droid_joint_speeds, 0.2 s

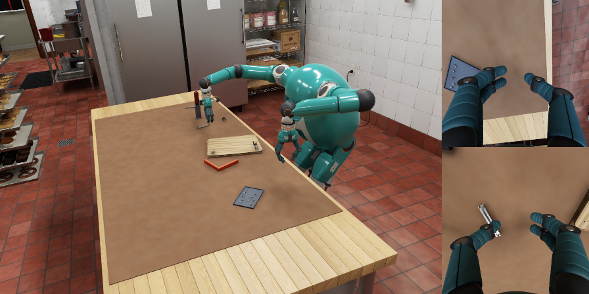R joints 85 79 -56 90 90 -89 -56, 544 -370 842, 0 1 -100, 5 100 1, 50, tips 0 -34 145, 12 33 147, -12 33 146. L joints 71 107 -46 118 -77 82 -161, 410 399 893, 0 0 -100, -96 27 0, 29, tips 0 24 145, 12 -22 146, -12 -23 146. Torso joints 388. Base. Camera 1119 1621 1669, -27 -85 -45, -94 34 -7

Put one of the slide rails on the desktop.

[-0.02, 0.00, 0.03, -0.61, -0.01, -0.02, -0.05, 0.60, 0.000, 0.000, 0.000, 0.000, 0.000, 0.000, 0.000, 0.000, 0.000, 0.00, 0.00, 0.00, 0.00, 0.00, 0.00, 0.00, 0.77, 0.000, 0.000, 0.000, 0.000, 0.000, 0.000, 0.000, 0.000, 0.000, 0.000, 0.000, 0.000, 0.00]
